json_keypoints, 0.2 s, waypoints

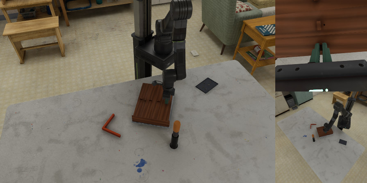R 363 -330 79, 1 1 -100, -51 86 0, 7. Base. Camera 926 -1146 1172, -50 49 -71, 72 69 -3
{"arm": {"points": [362.2, -330.8, 198.9, 369.8, -341.4, 78.9, 356.1, -318.6, 79.0]}, "base": [0.0, 0.0, 0.000]}

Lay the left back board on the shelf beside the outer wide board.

{"arm": {"points": [361.6, -331.9, 197.5, 373.2, -349.1, 77.5, 351.7, -313.4, 77.5]}, "base": [-0.1, -0.1, 0.000]}
